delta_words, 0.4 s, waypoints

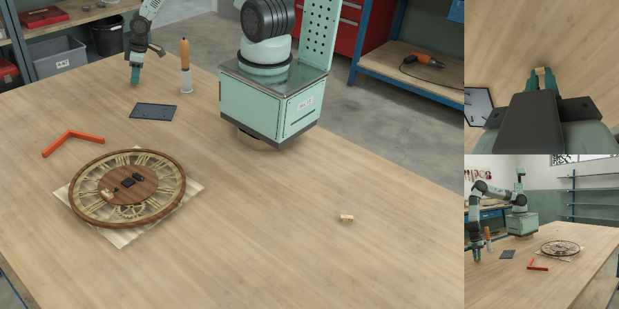R -357 764 1440, -21 98 -2, -9 0 100, 16. Camera 791, 1 62 79, 100 -2 0

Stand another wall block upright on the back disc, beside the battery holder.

R left 2 up 2 away 2 tipaway 2 ccw 10 tipright 13 close 16
